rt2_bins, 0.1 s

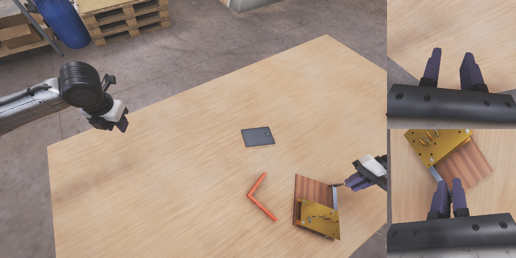R 320 -548 142, -39 43 -81, 71 70 2, 8. L 451 251 279, 0 1 -100, -12 -99 -1, 32. Base. Head 2 62. Camera 224 2 696, 47 2 -88, 3 -100 0

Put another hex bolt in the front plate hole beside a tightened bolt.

0 124 127 128 121 119 148 255 128 128 128 128 128 128 168 128 128 128 128 128
